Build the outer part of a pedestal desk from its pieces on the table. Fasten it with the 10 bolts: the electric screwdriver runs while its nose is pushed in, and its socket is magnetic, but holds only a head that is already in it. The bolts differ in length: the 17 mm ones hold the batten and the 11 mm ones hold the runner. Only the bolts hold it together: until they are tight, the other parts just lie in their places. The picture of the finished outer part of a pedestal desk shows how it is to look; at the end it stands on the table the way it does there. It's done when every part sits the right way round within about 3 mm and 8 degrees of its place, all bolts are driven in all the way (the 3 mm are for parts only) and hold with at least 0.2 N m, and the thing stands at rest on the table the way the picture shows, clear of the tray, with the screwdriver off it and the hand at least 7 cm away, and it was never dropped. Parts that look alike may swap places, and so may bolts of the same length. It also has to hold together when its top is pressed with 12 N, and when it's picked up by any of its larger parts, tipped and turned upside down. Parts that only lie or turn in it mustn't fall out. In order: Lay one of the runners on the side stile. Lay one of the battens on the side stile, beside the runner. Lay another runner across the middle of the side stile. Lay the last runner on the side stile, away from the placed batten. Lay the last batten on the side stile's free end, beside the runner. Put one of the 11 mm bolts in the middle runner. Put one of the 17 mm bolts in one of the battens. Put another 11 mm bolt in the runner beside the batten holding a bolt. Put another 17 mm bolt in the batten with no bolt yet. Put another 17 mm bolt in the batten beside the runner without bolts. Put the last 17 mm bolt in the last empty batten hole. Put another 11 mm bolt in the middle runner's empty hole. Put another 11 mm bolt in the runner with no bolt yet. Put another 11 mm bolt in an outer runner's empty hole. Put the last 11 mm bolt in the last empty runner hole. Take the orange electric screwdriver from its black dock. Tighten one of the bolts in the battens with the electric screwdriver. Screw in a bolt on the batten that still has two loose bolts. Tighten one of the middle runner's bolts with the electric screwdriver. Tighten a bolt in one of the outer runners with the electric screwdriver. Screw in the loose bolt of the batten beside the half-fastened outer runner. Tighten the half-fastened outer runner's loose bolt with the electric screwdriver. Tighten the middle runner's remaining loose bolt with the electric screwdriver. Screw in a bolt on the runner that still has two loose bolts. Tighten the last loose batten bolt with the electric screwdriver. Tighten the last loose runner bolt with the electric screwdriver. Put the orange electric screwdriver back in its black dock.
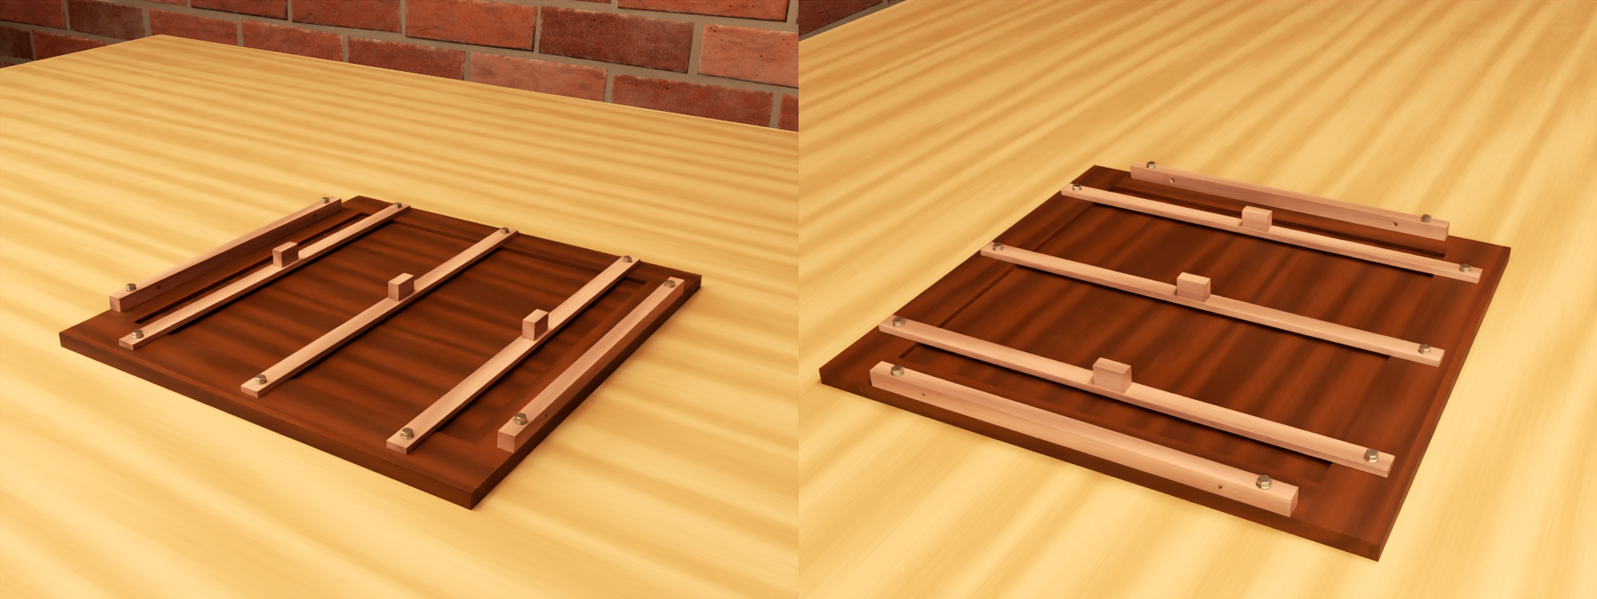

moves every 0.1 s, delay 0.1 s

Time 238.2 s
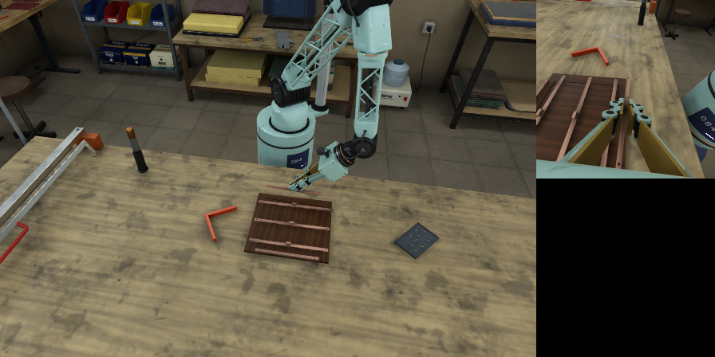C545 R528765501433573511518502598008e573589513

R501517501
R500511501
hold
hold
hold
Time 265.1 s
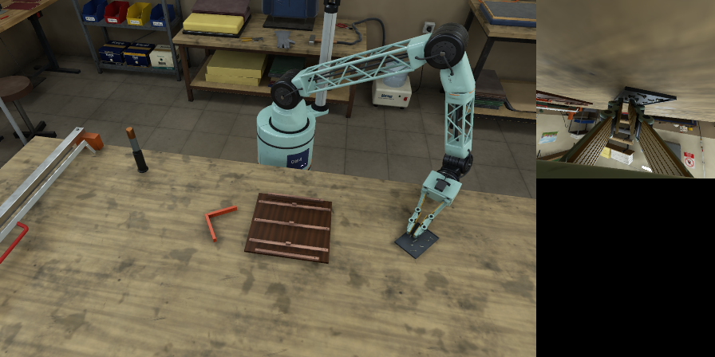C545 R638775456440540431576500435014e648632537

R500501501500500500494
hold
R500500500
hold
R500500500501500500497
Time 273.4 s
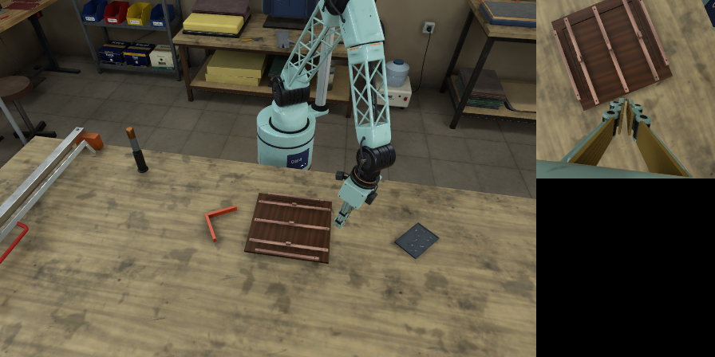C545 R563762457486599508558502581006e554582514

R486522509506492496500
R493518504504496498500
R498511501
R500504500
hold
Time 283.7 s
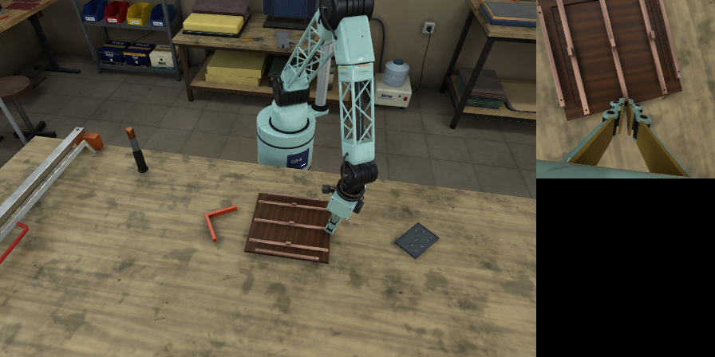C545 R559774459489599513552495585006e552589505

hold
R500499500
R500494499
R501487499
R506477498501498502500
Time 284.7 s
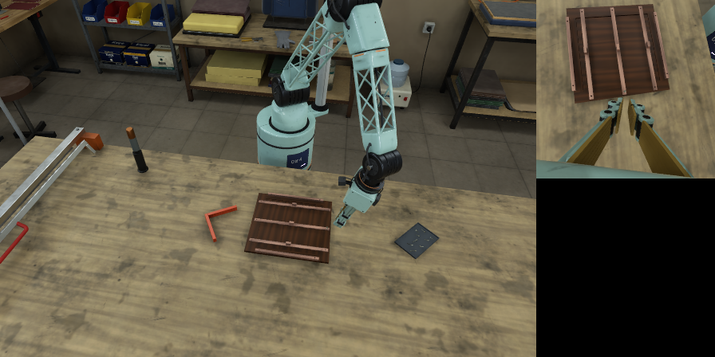C545 R570759457474595515539496592014e566587512

R543494495504485514500
R544498494503486514500
R544499494502486514500
R544500494501486514500
R545501495500485514500
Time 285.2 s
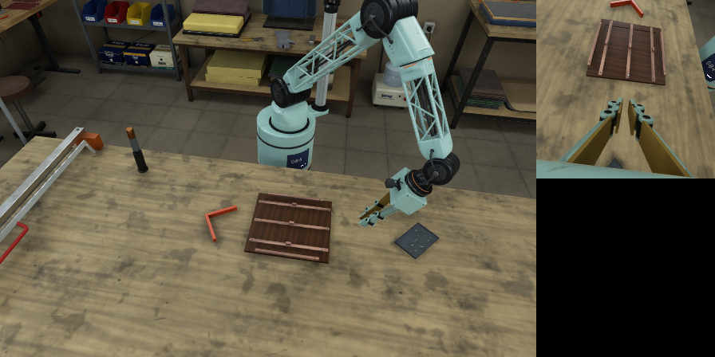C545 R593756454449585511515497599014e593600511

R546502495499485514500
R546503495498485515500
R547504495498485514500
R546506496497485514500
R544507496496485514500
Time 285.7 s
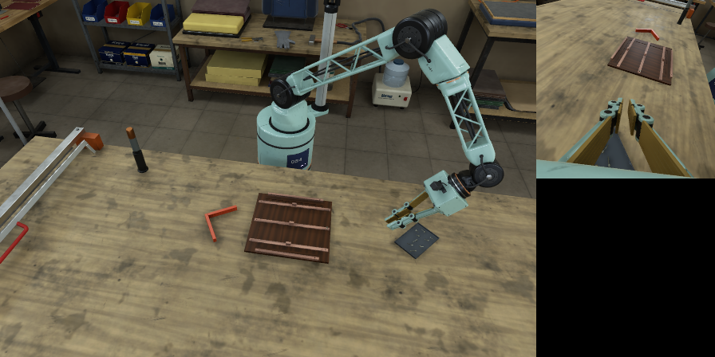C545 R615757451430571496492498600014e615614514

R542511497496485514500
R538513497495485514500
R534519498494485513500
R531524499494485512500
R521526500496489508500
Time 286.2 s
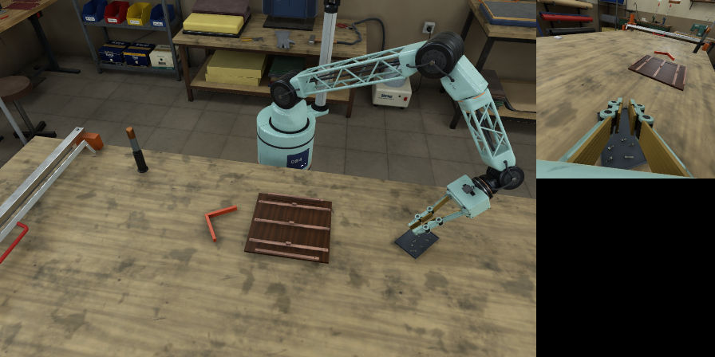C545 R637764450419550471466499594014e642638523

R511524501497493504500
R503517501
R501511501
R499505500500499500500
hold
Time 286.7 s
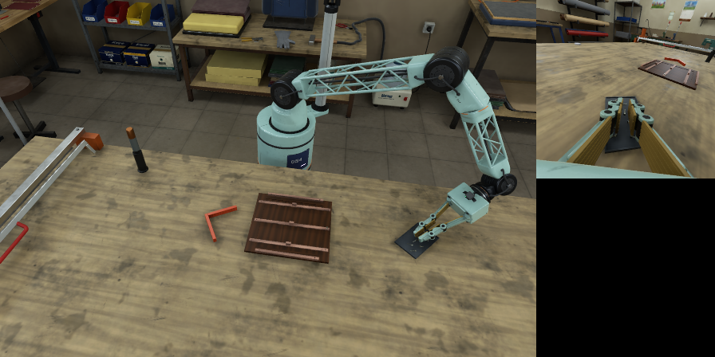C545 R642773450418544462458500591014e647646524

hold
hold
hold
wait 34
R500501501
hold
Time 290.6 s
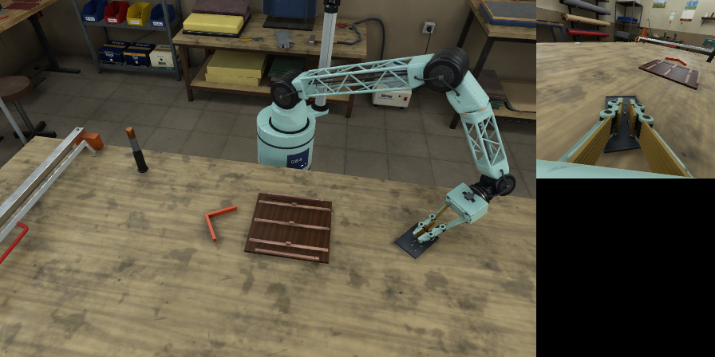C545 R642773450419544462458500591014e647646524

R500503501
R500505500
R500506500
R500506500
R500505500
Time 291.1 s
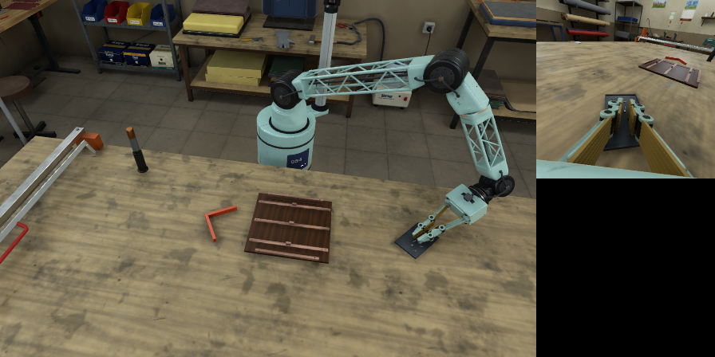C545 R642775450419544462458500591014e648647524

R500504500500500500493
R500503500
R500502500
hold
R501500500
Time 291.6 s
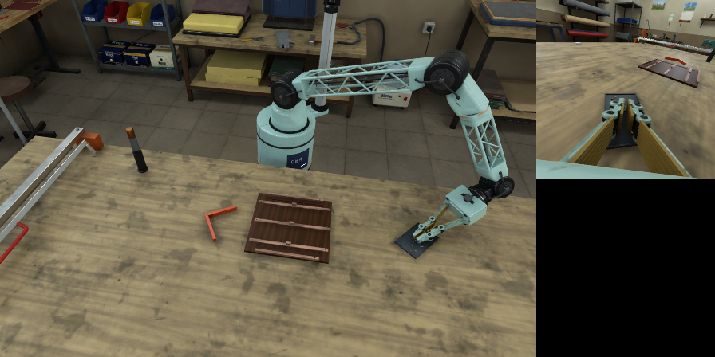C545 R642776450418543462458500591006e648648523

hold
R500500500
R499501499
hold
hold
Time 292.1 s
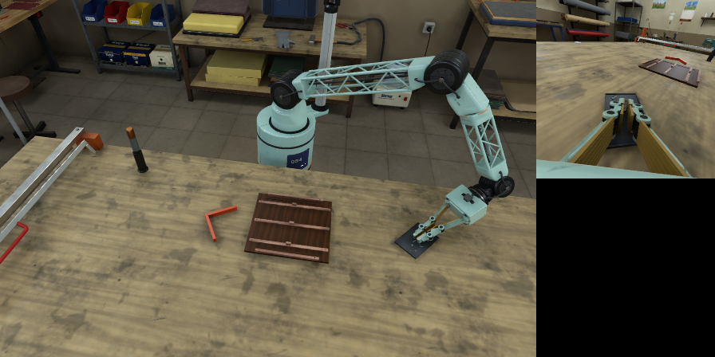C545 R642776450418543462458500591006e648648524

hold
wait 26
R500496500
R499489500501500499500
R494476499502499497500
R488467497503497494500
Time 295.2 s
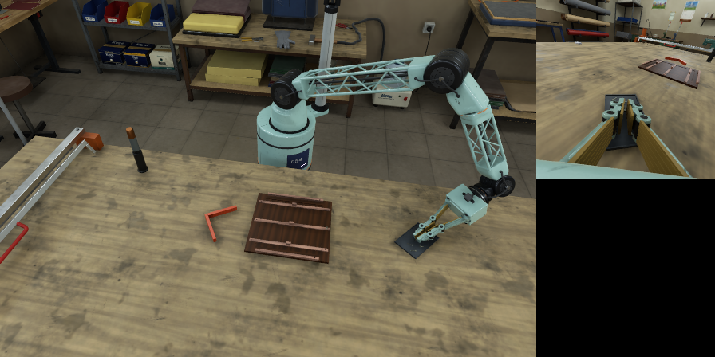C545 R642774450419544462458500591006e647646524

R480467496505495490500
R474474494507494488500
R468479492508493487500
R464483491509493486500
R460485491510493486500
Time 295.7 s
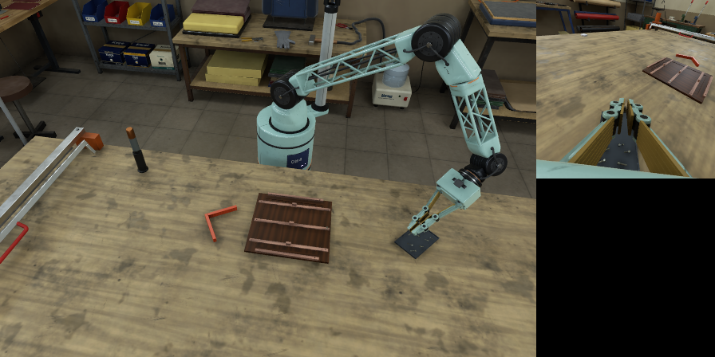C545 R628758447433562458447500585006e623611527

R457488490511492486500
R456491490512492485500
R455494489513492485500
R456496488513492486500
R456496489512492487500
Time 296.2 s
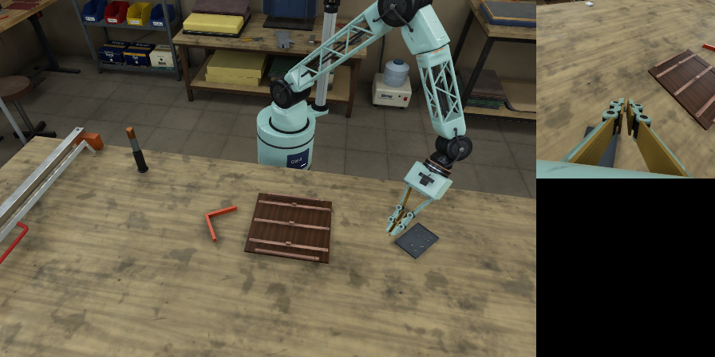C545 R605754441458583464434499575006e590588525

R457496490512492488500
R459497490512493490500
R461498490512494491500
R464499490511494491500
R466500491510493492500
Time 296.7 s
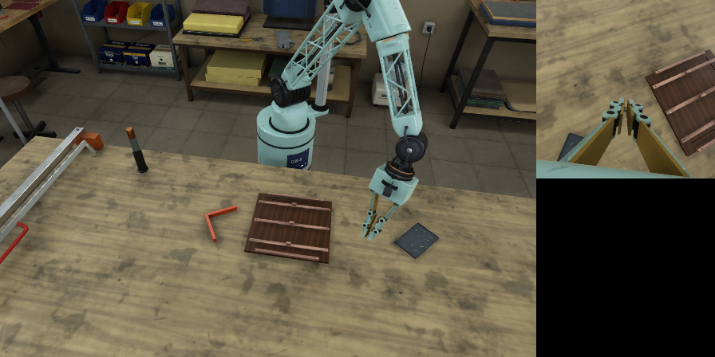C545 R583752436480596479424498565006e564580520

R467502491511493493500
R466502490511493493500
R464503488512493492500
R462504488513492492500
R461507488515491492500
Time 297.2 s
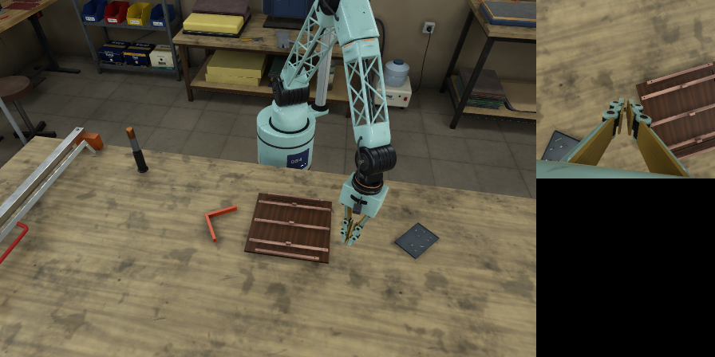C545 R566752431494600495416498555006e550582513

R461509490515491492500
R461513489515491493500
R463517490515491494500
R470523491513493496500
R479526494509495498500
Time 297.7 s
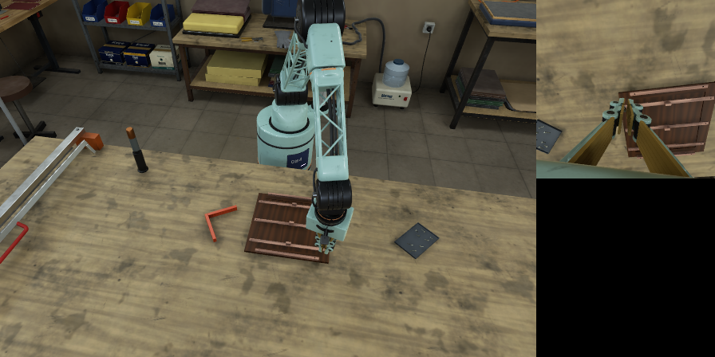C545 R545758425507597522408498539006e533596493

R489522498504497499500
R495516500
hold
R500503500
R500500501500500501500
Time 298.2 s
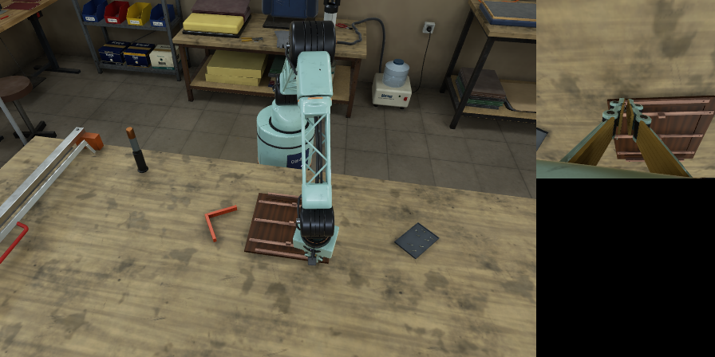C545 R539767423509595530406498535006e528607483

R500500500500500501500
hold
hold
hold
hold
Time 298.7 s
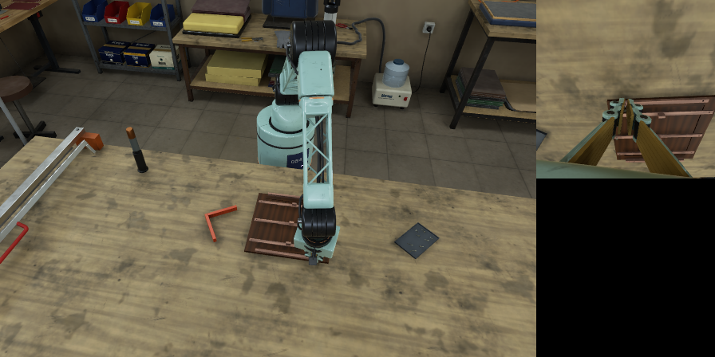C545 R539767423508595530406497535006e529606483

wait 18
R500501500500500499500
R500503500500500498500
R499506500500500498500
R500508500
R501510500
R501510500
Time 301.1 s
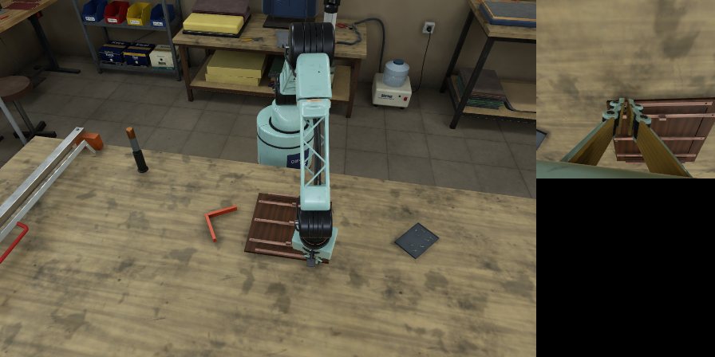C545 R539770423510595530406499535006e528608482

R500510500
R500510500
R500509500
R500505500500500500500
R500504501
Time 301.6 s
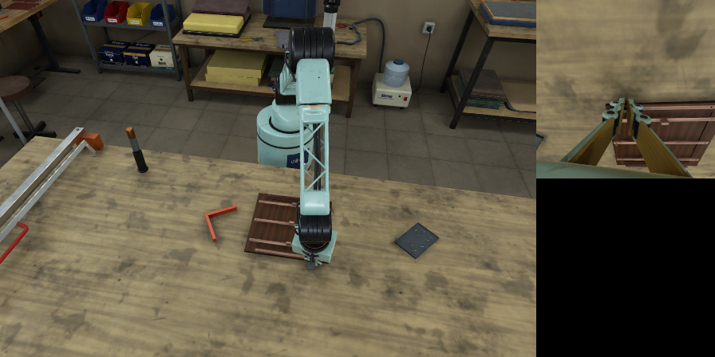C545 R539773423510595531406499535006e528610480

R500503501
hold
hold
hold
hold
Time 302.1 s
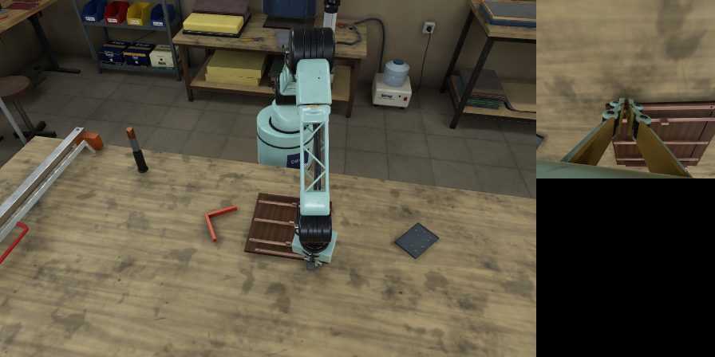C545 R539773423510595531406499535006e528610480

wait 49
R500502501
R500501501
R500500501500500500508
hold
hold
hold
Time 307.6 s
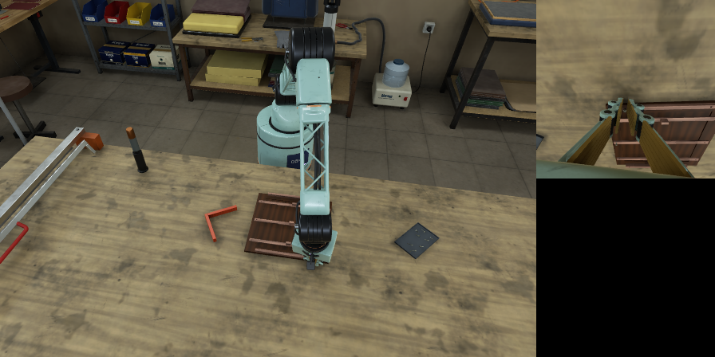C545 R539772423510595531406499535014e528610481

R500499500
R500495500
R500489500
R500480501
R502477505
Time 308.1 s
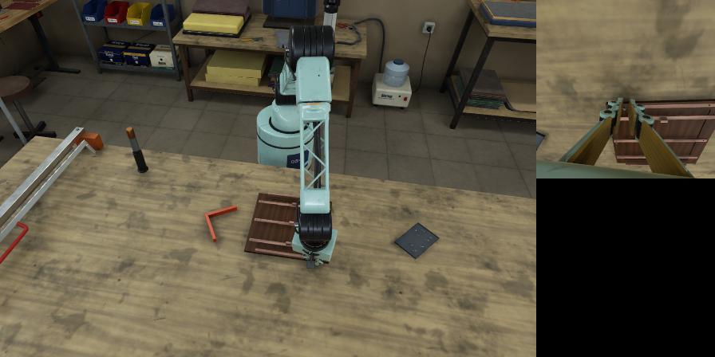C545 R539769423510595531406499535014e528607483

R505481511
R506488514
R505495512
R503499508
hold
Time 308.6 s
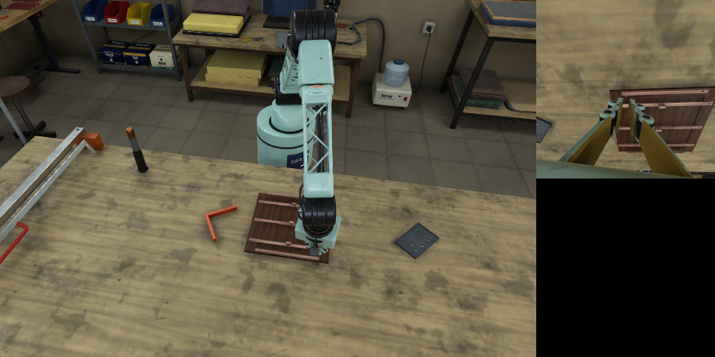C545 R541762429510595530406499535014e529601488

hold
hold
hold
hold
B503504503
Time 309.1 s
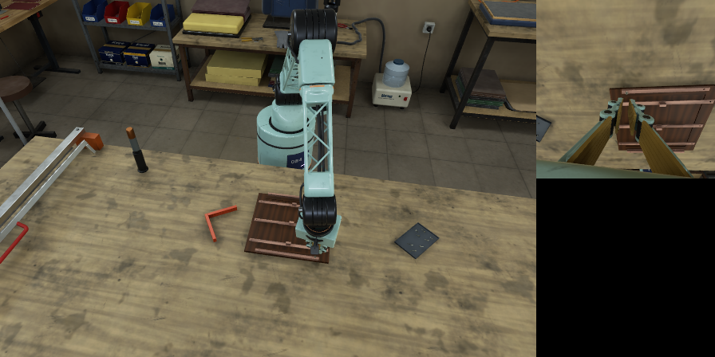C545 R542762429510595531406499535014e529601488

B510513510
B520525518
B528535524
R501500500 B534542529
B539546533
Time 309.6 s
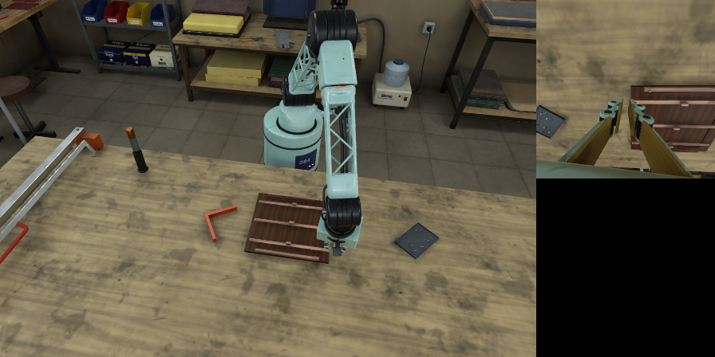C545 R561762428510595531405500530014e546601486

B541546535
B541544534
B539539531
R500500500500500499500 B534532526
B526524520
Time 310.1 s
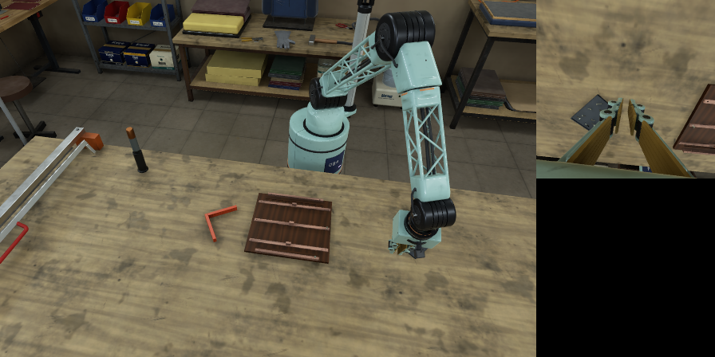C545 R620762427504595532401498517014e601601483

B516515513
hold
hold
hold
R500500500
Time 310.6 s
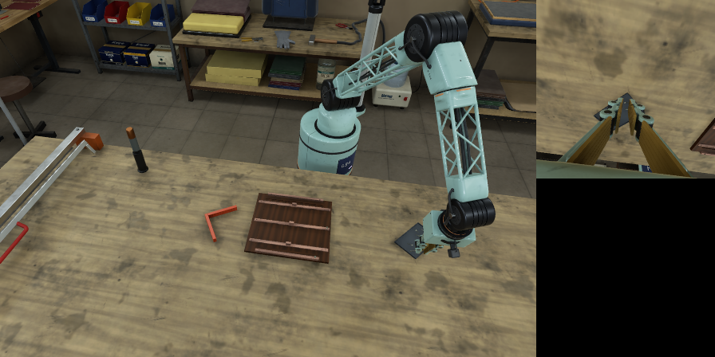C545 R633762428503595532401499514014e608601483

hold
hold
hold
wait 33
R500500500500501500500
R500499501500504500500
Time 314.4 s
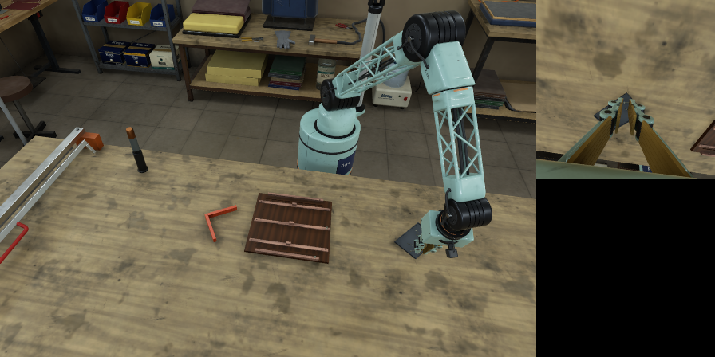C545 R633762428504595532401499514014e608601483

R499499501501508500500
R499499502502512501500
R499501502503516501500
R499501503504518501500
R498502502504518500500
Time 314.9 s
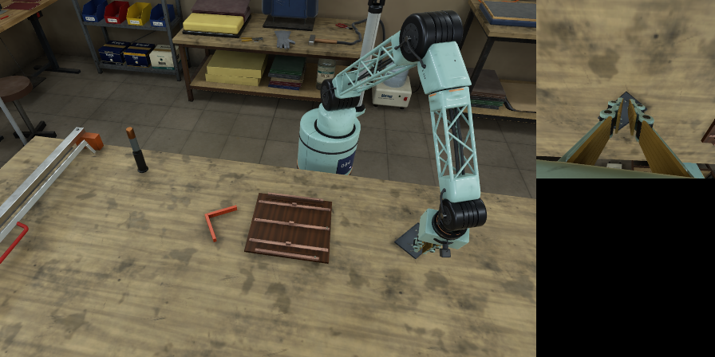C545 R632762429509594534406497534014e605601482

R499502503504518500500
R498501503505519501500
R498501503505518501500
R498501503505518501500
R499501504505518501500
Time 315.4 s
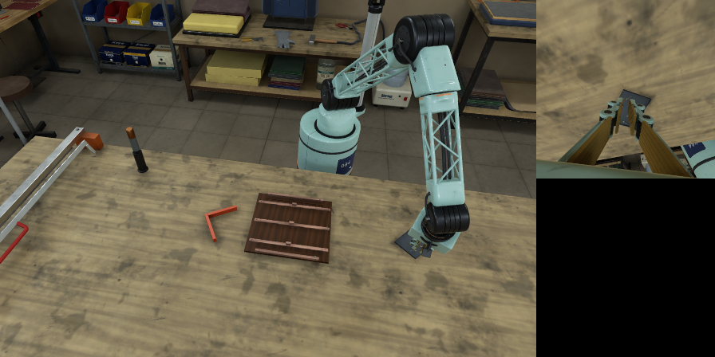C545 R632763430520591536423491564014e599602480

R499501504506518501500
R499501504506518501500
R499501503507518501500
R499501503507517501500
R499502504507517501500
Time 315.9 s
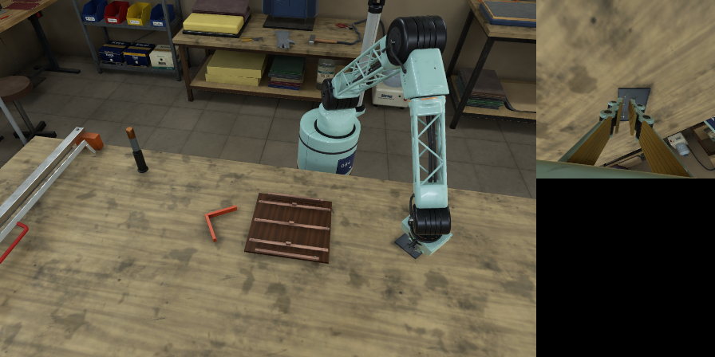C545 R631763432530587538449481584014e594603478

R500502505507517501500
R500502504508517501500
R500501504508517502500
R500501505508517502500
R500501505508517501500
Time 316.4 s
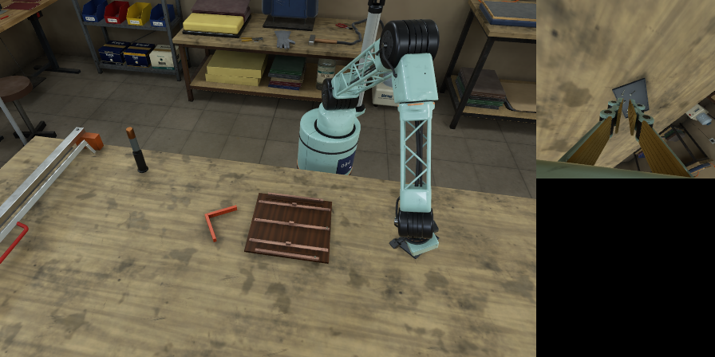C545 R631764434539584539476469592014e591604477

R500502504509516501500
R500501504509516501500
R501501504509516502500
R501501504510516502500
R501501504510516501500
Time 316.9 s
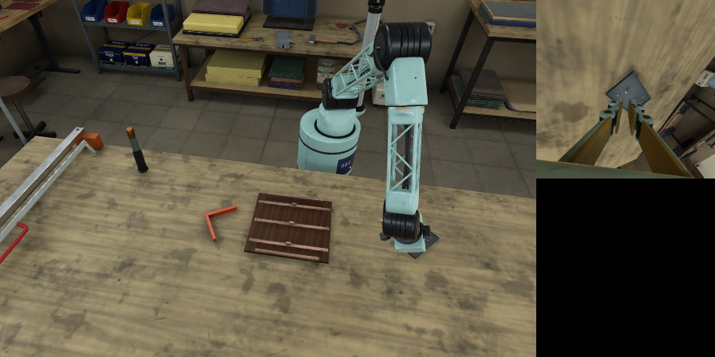C545 R631765437549579538509452587014e586605475

R501501504510516501500
R502500504510516501500
R502501504510516501500
R501501504510515501500
R502500504511515502500
